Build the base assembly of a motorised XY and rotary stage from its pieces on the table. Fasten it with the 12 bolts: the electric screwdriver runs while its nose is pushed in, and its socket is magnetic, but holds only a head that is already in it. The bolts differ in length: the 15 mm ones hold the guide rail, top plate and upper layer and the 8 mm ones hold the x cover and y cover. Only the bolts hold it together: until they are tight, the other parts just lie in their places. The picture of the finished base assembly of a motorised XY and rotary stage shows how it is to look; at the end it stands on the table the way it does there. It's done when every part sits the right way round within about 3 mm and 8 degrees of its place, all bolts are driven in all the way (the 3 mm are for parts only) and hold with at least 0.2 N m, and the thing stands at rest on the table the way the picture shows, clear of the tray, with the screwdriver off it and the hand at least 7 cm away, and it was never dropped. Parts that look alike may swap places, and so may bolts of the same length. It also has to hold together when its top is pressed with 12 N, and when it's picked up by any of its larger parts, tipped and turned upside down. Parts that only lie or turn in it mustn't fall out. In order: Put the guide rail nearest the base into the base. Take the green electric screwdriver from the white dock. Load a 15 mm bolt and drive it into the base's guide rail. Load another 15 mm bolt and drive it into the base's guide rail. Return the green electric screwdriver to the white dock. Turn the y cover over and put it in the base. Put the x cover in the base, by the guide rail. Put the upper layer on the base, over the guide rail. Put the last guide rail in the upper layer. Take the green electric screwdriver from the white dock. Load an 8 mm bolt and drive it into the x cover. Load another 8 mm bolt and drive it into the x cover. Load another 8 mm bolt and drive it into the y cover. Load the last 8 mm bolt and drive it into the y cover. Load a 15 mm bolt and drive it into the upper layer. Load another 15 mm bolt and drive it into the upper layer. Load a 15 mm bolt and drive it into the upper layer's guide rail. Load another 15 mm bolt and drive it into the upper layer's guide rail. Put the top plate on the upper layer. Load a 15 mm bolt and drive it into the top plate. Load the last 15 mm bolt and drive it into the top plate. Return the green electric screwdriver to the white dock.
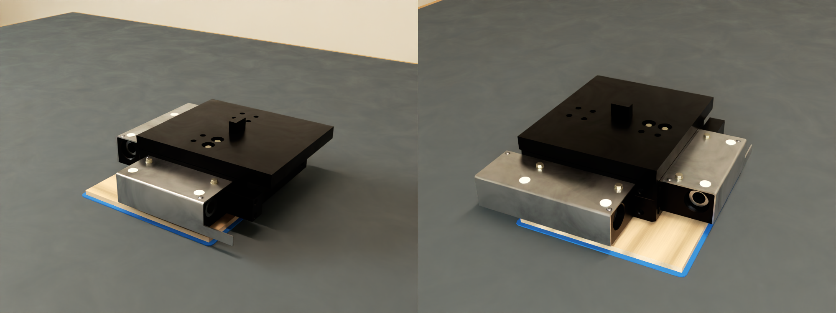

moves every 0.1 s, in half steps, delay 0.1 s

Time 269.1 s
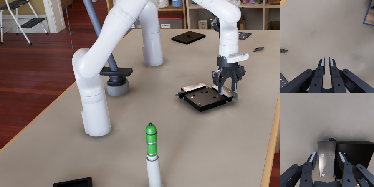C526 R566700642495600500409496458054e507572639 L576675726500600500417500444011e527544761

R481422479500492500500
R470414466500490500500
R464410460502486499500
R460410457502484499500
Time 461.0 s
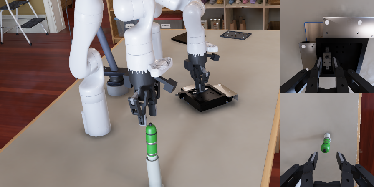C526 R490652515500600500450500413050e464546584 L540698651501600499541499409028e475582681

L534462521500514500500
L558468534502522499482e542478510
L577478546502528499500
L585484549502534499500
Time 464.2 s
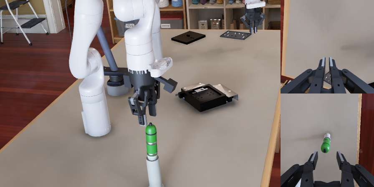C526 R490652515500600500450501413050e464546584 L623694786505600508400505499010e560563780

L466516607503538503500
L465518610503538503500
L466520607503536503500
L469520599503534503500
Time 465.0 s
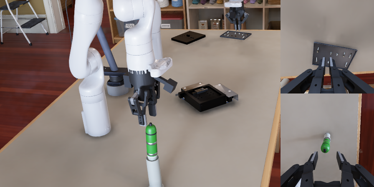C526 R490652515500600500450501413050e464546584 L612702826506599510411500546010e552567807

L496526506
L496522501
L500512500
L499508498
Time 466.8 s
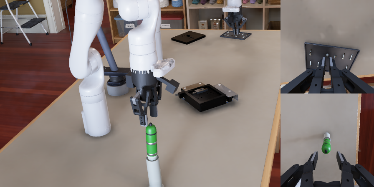C526 R491654516497600498450497414050e465546585 L610708829506599510413500549010e554570810

R498542501
R499544498
R499544498
R497542499
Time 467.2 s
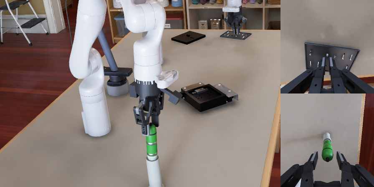C526 R491664516494600498450495413050e470548582 L610708829506599510413500549010e554570810

R497532499
R500520500
R500508500
hold
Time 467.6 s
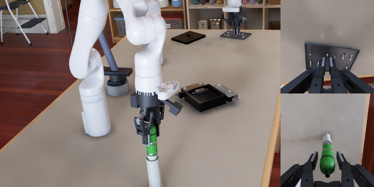C526 R491670516494600498450495413050e471549580 L610708829506599510413500549010e554570810

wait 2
R500500500
R500500500500500500460
R500500500500500500460
R500500500500500500460
hold
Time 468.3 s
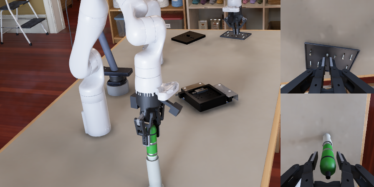C526 R491671516494600498450495413050e471549580 L610708829506599510413500549010e554570810

R500500500500500500468
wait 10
L500498500
L501496502
L501488502500502500500
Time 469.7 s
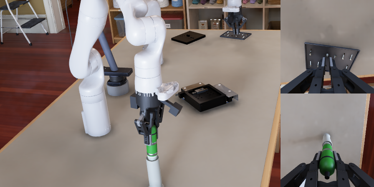C526 R491670516494600497450495413031e471549580 L610708829506599510413500549010e554570810

L499478503
L495470504500508500500
L489468511500516500500
L482480515501522502500
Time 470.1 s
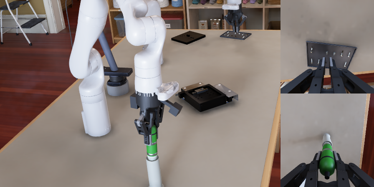C526 R491670516494600497450495413031e471549580 L610704829507599510414500551010e551568810

L482496513501524502500
L485514510500518500500
L490526508500510500500
L494530502
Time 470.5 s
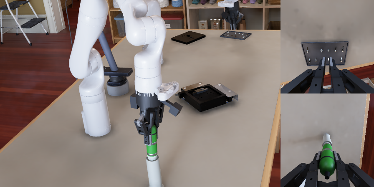C526 R491670516494600497450495413031e471549580 L606703832508599510423500564010e547568814

L498526501500502500500
L500516500
L500508500
hold
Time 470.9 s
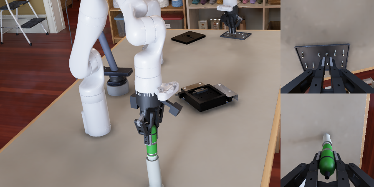C526 R491670516494600497450495413031e471549580 L606708832508599509424500565010e549570815

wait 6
L502504499
L503506501
L503510501
L503510501
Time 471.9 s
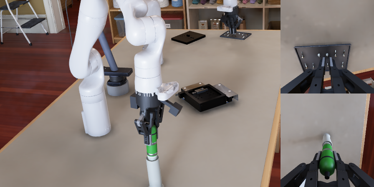C526 R491670516494600497450495413031e471549580 L606709832508599509424500565010e549570815

L502510499
L500508500
L500504500
L499504498
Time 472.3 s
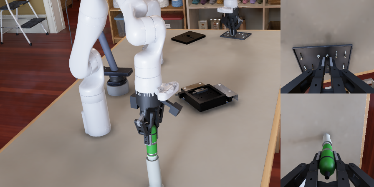C526 R491670516494600497450495413031e471549580 L607711833508599509424500565010e550571815

L500502500
L500502500
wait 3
L500502500500500500495
L500502500500500500495
L500502500500500500495
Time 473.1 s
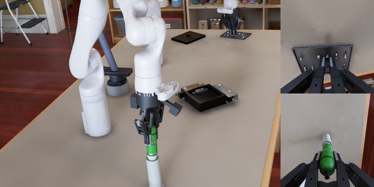C526 R491670516494600497450495413031e471549580 L607711832508599509424500565002e550572815

L500496500
hold
L500502500
hold
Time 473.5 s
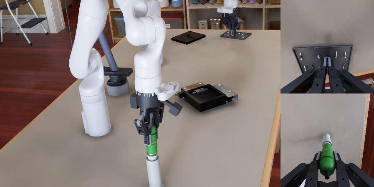C526 R491670516494600497450495413031e471549580 L607711832508599509424500565002e550571815

hold
L500502500
hold
hold
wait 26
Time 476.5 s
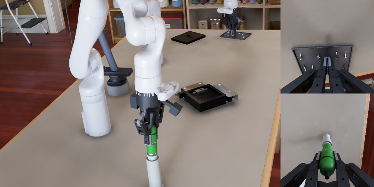C526 R491670516494600497450495413031e471549580 L607711832508599509424500565002e550572816

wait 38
R501498502 L500500500
R501496502 L500496500
R501484502 L499484498
R501468502500500500500 L499470498500500500500
R500452500 L498456490499502503500
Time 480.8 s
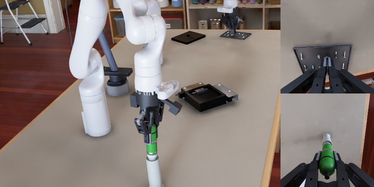C526 R491668516494600497450495413031e470548582 L607708832508599509424500565002e549570815

R499442498 L490450480497502508500
R501438497 L480448458494504513500
R499438498 L467458436493508520500
R497438499 L460476412490510525500
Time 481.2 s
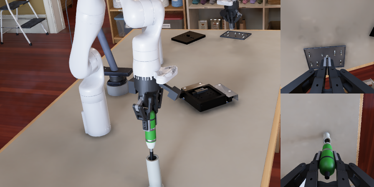C526 R491657516494600497450495413031e467546584 L603699826502600506426497567002e546566812

R500436500 L458490400489510528500
R501438502 L451500394487510528500
R504438505500496500500 L450500391487512528500
R505440519500490500500 L447502390485512529500
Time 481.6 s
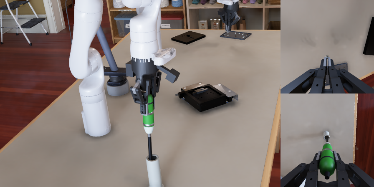C526 R491643517494600497451495413031e462544588 L593696803481598498433488574002e550565806

R511444541503482501500 L449502389485510527500e537514473
R517458568503472501500 L449504389485510527500
R523474588503464501500 L448502387485510527500
R526488603503460501500 L449500389483510528500
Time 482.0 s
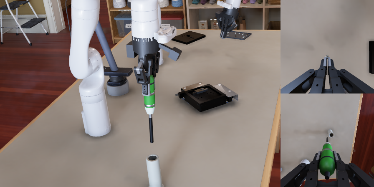C526 R493635527495600498465496407031e458542593 L584697783465593492441485579002e555567801

R528496607503460501500 L452498390482510526500
R529500611504460500500 L450502391482508526500
R529500609504460500500 L450502391482508526500
R529502611504458499500 L448504391482508526500
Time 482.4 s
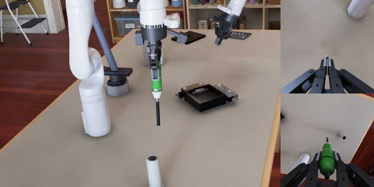C526 R500634552495600498497497400031e445539604 L572697757446582483450484585002e566575796

R530504613504458499500 L449502393481508524500
R531506615504460499500 L449502393481508524500
R531506615503460501500 L451500393480508525500
R530504613503458501500 L455500393480506525500
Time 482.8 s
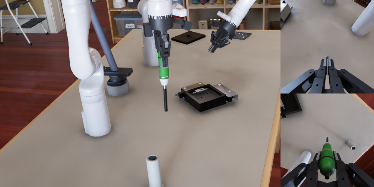C526 R505635572496600498523499403031e440539607 L563697738433571478457487589002e574582792

R531502610504458499500 L458500394480506525500
R531504610504460500500 L456500395480506525500e548568458
R531504610504460500500 L451504399479506523500
R529504611502458499500 L450514408481504522500
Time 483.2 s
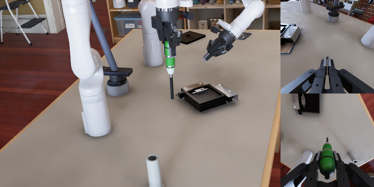C526 R512636596496600498550501414031e438539608 L553697716421554473463493593002e585595784

R529504609504458499500 L453528422482502520500
R527504610504460499500 L462540444485500516500
R529504609504460499500 L472544466489500511500
R531504610502458499500 L487538483
